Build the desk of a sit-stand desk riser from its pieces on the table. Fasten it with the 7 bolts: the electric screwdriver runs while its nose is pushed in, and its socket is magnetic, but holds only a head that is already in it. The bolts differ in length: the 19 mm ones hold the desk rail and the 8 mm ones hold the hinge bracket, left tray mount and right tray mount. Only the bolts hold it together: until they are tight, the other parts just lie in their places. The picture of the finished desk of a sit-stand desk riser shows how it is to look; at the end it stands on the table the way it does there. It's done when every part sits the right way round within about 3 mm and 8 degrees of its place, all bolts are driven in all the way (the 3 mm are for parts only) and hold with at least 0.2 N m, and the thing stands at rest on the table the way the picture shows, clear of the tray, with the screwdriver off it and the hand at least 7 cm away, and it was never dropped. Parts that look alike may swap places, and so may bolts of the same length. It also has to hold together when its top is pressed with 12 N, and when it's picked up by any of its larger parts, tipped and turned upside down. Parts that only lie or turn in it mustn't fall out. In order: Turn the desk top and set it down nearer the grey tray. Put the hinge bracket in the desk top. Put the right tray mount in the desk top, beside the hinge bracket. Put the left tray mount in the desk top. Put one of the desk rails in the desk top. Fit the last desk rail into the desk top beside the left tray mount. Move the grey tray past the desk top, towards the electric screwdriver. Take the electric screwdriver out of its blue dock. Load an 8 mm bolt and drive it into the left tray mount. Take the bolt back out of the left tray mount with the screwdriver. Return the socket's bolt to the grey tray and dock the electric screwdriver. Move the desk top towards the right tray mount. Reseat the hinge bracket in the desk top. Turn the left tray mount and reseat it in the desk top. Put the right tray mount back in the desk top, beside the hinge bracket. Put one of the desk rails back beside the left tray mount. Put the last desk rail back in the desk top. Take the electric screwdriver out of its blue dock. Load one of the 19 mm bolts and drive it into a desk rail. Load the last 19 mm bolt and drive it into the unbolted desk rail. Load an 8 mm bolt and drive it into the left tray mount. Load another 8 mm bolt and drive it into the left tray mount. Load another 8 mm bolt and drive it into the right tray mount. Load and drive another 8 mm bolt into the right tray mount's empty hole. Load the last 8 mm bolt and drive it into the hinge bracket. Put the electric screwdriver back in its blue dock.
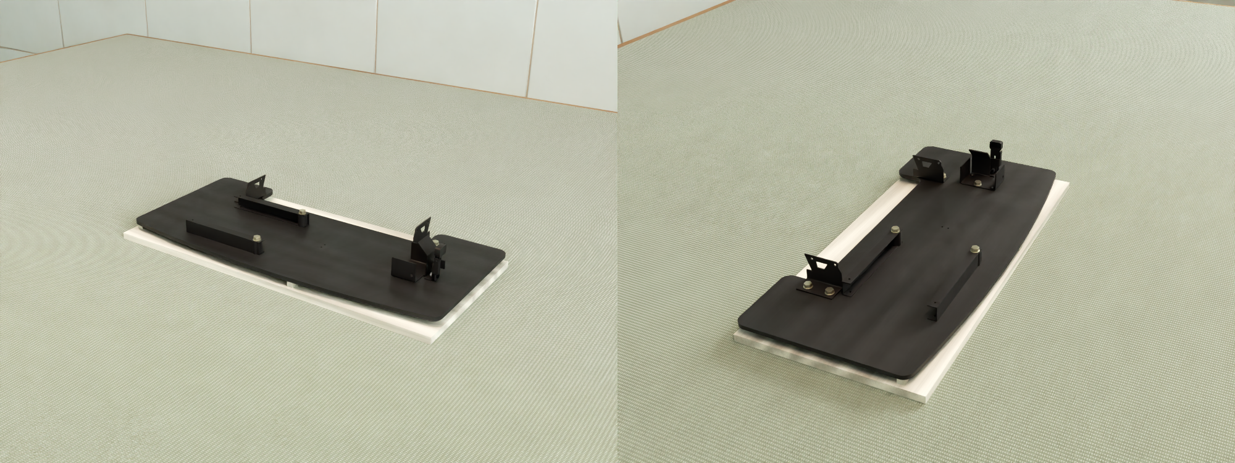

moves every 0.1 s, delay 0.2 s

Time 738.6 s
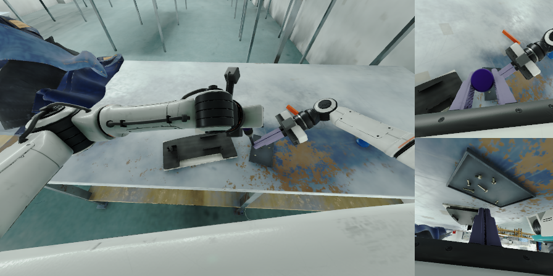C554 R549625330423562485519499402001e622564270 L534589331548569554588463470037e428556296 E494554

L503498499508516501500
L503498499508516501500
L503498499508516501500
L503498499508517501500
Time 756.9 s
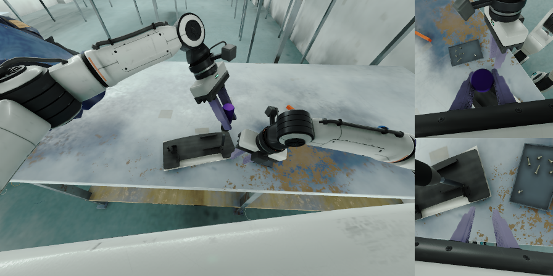C554 R528619313481594527595525480040e617562279 L519588328545586477455500410037e429539299 E494554

R478496508520482487500
R480498508518484488500e471505518
R486504507511490493500
R493509508
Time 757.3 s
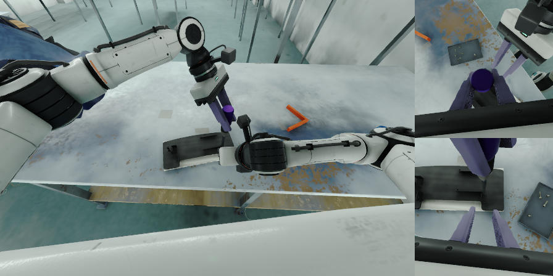C554 R518617316488585551599506513040e602568291 L519589328545586477456500410037e429540299 E494554

R499508505
R500503501500500500500
R500501500
hold
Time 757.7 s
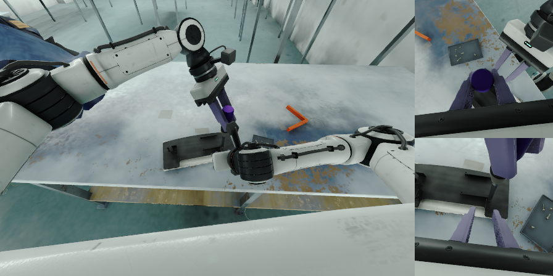C554 R515620318489582556598501519040e597569293 L519590328545586477456500410037e429540299 E494554

hold
hold
hold
hold
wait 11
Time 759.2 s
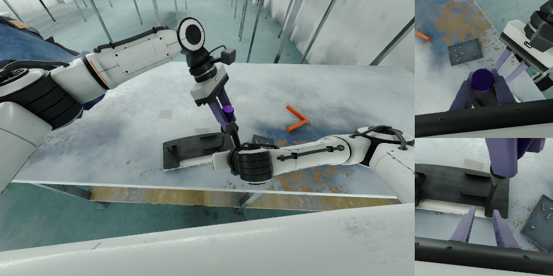C554 R515620318489582556598500519040e597569293 L519590328545586478456500410037e429540299 E494554

hold
hold
hold
hold
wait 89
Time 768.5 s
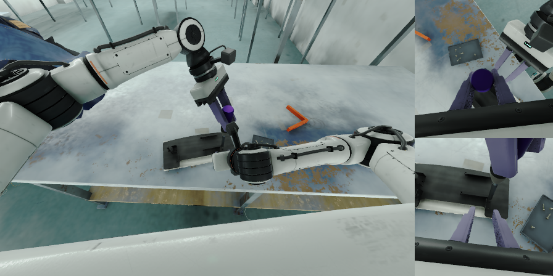C554 R515620318489582556598500519040e597569293 L519590328545586478456500410037e429540299 E494554

hold
hold
hold
hold
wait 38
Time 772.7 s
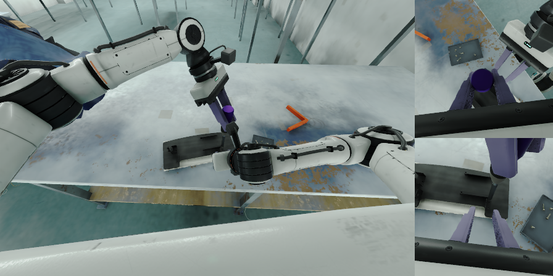C554 R515620318489582556598500519040e597569293 L519590328545586478456500410037e429540299 E494554

hold
hold
hold
hold
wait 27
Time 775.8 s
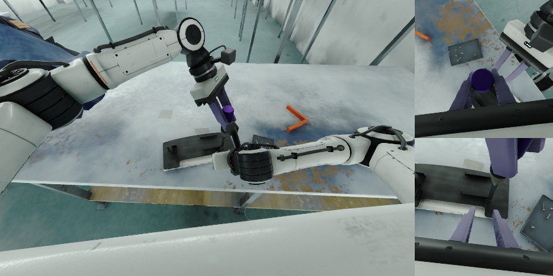C554 R515620318489582556598500519040e597569293 L519590328545586478456500410037e429540299 E494554

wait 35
R500500500500500500471
R501502502
R502505504
R501507504
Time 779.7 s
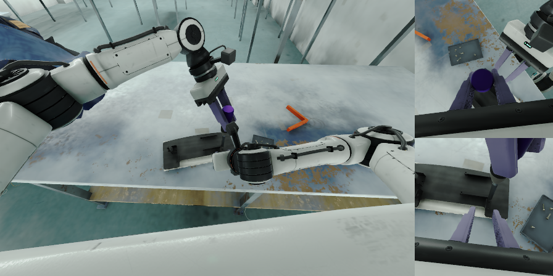C554 R515620318489582556598500519040e597569293 L519590328545586478456500410037e429540299 E494554

R501507504
R500507504
R499507505501500500500
R498507505
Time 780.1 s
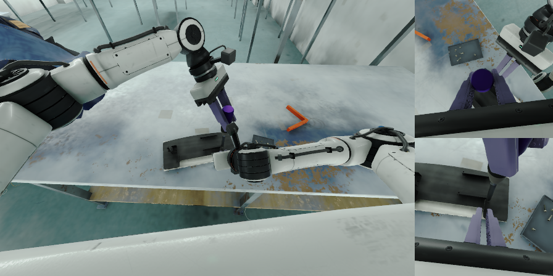C554 R516623321489582556598500519011e598570292 L519590328545586478456500410037e429540299 E494554

R498507506
R499506505
R500504503
R500503502
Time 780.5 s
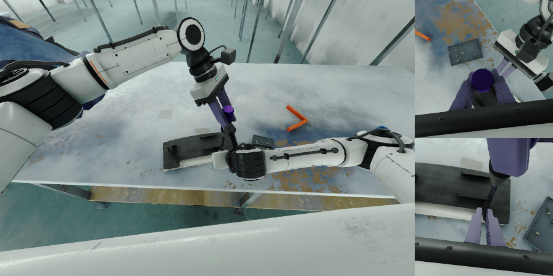C554 R515626323489582557598500519011e597571292 L519590328545586478456500410037e429540299 E494554

R499503501
R499502501
R500502502
hold
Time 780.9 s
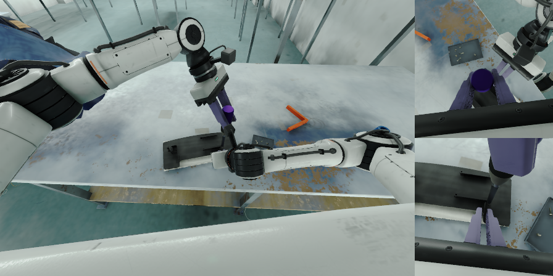C554 R515628324489582557598500519011e597571291 L519590328545586478456500410037e429540299 E494554

hold
R500500500500501500489
hold
R500500500500500500500
hold
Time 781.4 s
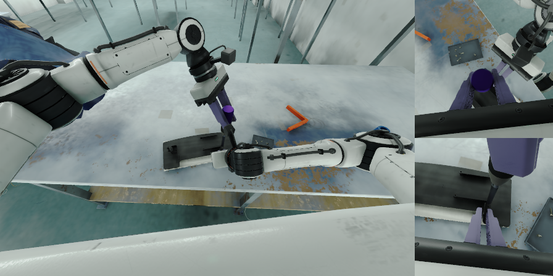C554 R515628324489582557598500518011e597571291 L519590328545586478456500410037e429540299 E494554

hold
hold
hold
hold
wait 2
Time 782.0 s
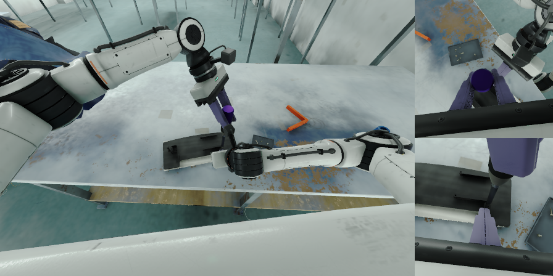C554 R515628324489582557598500518000e597571291 L519590328545586478456500410037e429540299 E494554

hold
hold
hold
hold
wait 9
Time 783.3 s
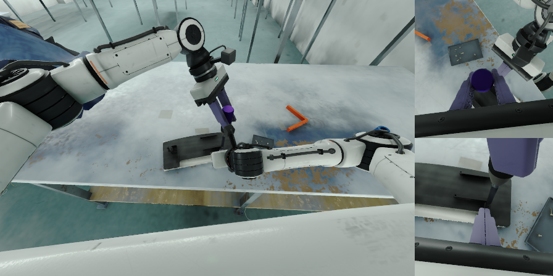C554 R515628324489582557598500518000e597571291 L519590328545586478456500410037e429540299 E494554

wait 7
L500500500
L501501498
L502502497
L501503498
L500503500
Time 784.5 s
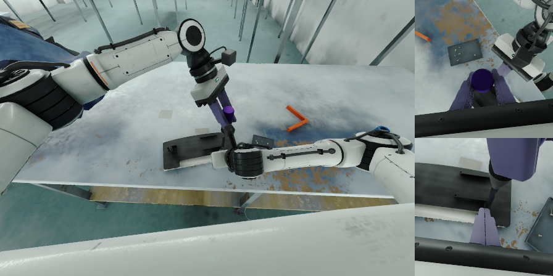C554 R515628324489582557598500518000e597571291 L519590327545586478456500410037e429540299 E494554

L499503500
L499502499
L500501499
L500501500
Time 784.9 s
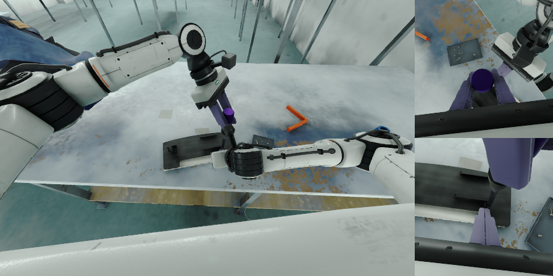C554 R515628324489582557598500518000e597571291 L519592327545586478456500410037e429541299 E494554

hold
L500500500
L500500500
hold
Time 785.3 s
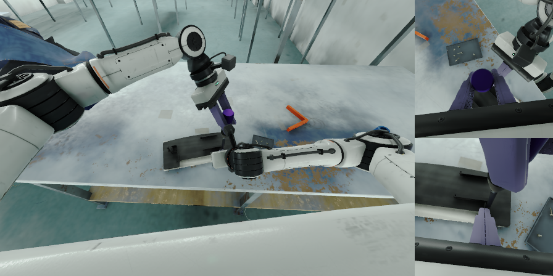C554 R515628324489582557598500518000e597571291 L519593327545586478456500410037e429541299 E494554

L500500500
L500501500
hold
L499500500
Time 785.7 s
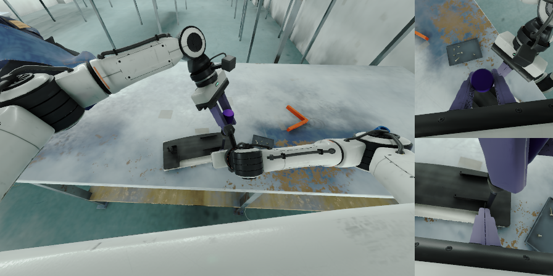C554 R515628324489582557598500518000e597571291 L519593327545586478456500410037e429541299 E494554

L500500500
hold
L500501500
hold
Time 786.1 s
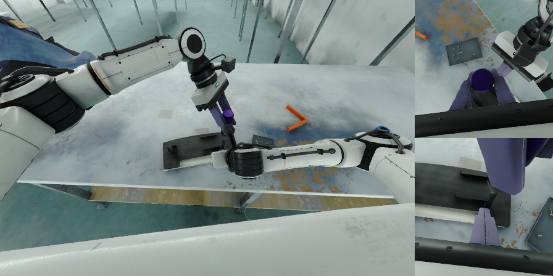C554 R515628324489582557598500518000e597571291 L520594327545586478456500410037e429542299 E494554

hold
hold
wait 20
L500501500
L500505500
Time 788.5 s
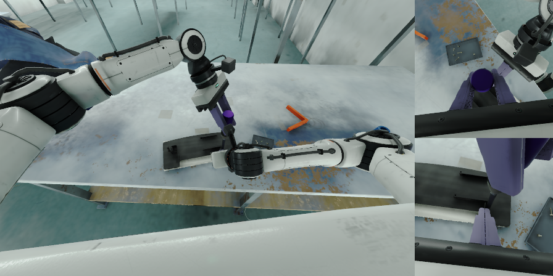C554 R515628324489582557598500518000e597571291 L519594327545586478456500410037e429542299 E494554

L499508500
L499511501
R500500500 L499510501
hold
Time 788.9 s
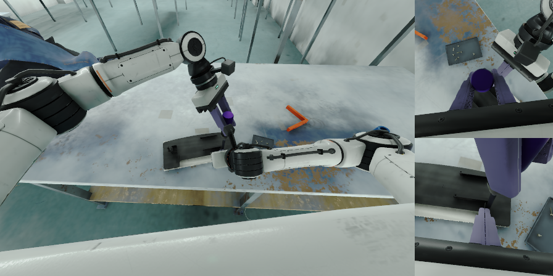C554 R515628324489582557598500518000e597571291 L520595327545586478456500410037e429543299 E494554

L499508501
hold
hold
hold
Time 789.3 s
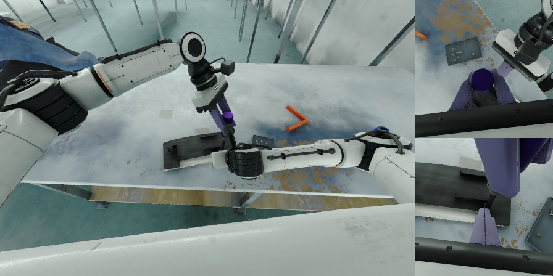C554 R515628324489582557598500518000e597571292 L520595328545586477456499410037e429543299 E494554

hold
hold
hold
L499509501
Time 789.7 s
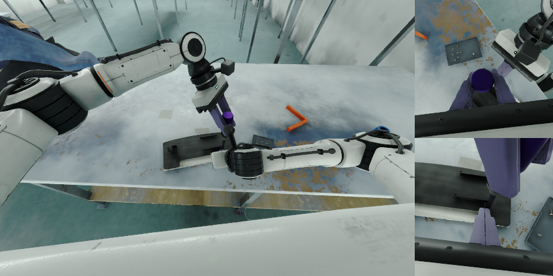C554 R515628324489582557598500518000e597571292 L520595328545586477456499410037e429543299 E494554

hold
L499508501
hold
hold
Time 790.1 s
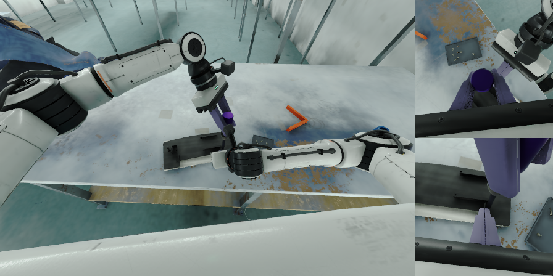C554 R515628324489582557598500518000e597571292 L520595328545586477456500410037e429543299 E494554

hold
hold
L499509501
hold
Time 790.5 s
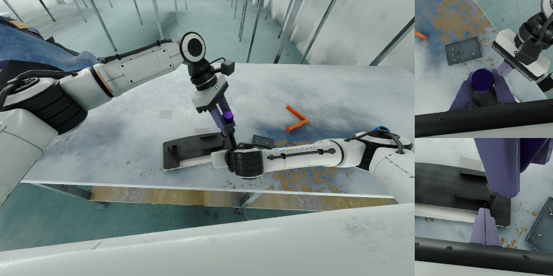C554 R515628324489582557598500518000e597571292 L520595328545586477456500410037e429543299 E494554

hold
L499508501
hold
hold
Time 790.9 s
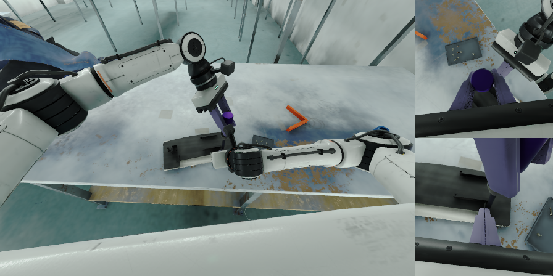C554 R515628324489582557598500518000e597571292 L520595328545586477456500410037e429543299 E494554

L499509501
hold
hold
hold
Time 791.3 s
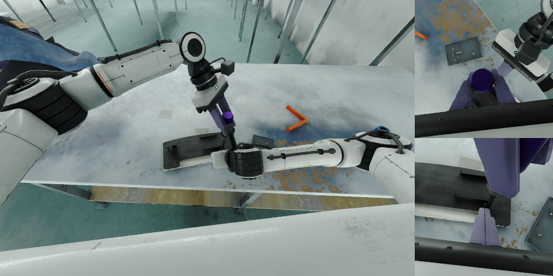C554 R515628324489582557598500518000e597571292 L520595328546586477456500410037e429543299 E494554

hold
L499508501
hold
L499509501
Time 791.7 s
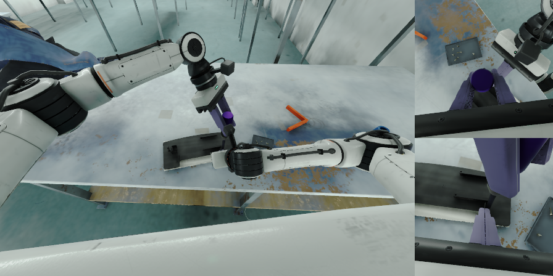C554 R515628324489582557598500518000e597571292 L520595328546586477456500410037e429543299 E494554

hold
hold
hold
hold
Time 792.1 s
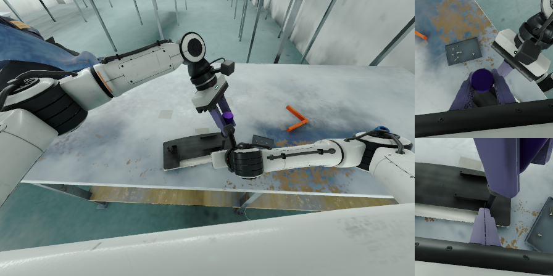C554 R515628324489582557598500518000e597571292 L520595328545586477456500410037e429543299 E494554

hold
hold
hold
hold
